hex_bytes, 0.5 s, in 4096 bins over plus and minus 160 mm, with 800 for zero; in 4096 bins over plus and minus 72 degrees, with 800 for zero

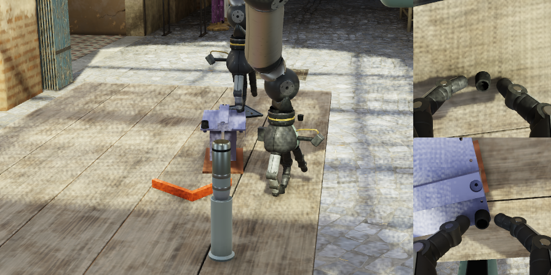R 88 434 1737, 0 100 -1, 20 1 98, 28, tips 0 -24 145, 23 103 129, 0 22 146, -23 98 133. L 163 551 1436, 1 100 -1, -44 0 -90, 33, tips 0 26 145, 23 -103 129, 0 -25 146, -23 -103 129. Camera 568, 0 29 96, 100 1 0

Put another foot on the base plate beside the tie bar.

800800800800800800C70800800800800800800800800800800800800800800800800800800EE380075B8018008008008008B57FF800800800
